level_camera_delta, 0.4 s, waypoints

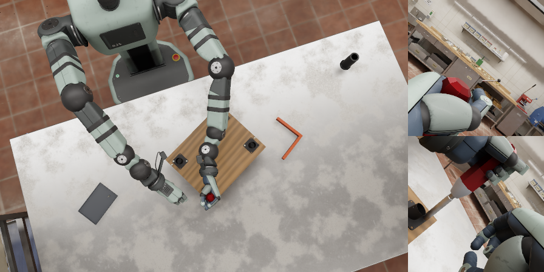R -86 1212 -29, 26 94 -21, 73 -33 -60, 0, tips 15 31 91, 15 49 92, 5 36 62, -8 34 56. L -15 1121 -73, -60 -8 -79, -80 8 60, 0, tips 31 -55 85, 16 -29 60, 5 -28 60, -8 -25 56. Base. Camera 1418, 0 99 15, 100 0 0

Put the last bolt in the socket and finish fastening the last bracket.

R501501499500500500500t500500500i500499500m500500500r500499499 L500492500500500501500t498496498i502491487m501491489r499490488 B500501500
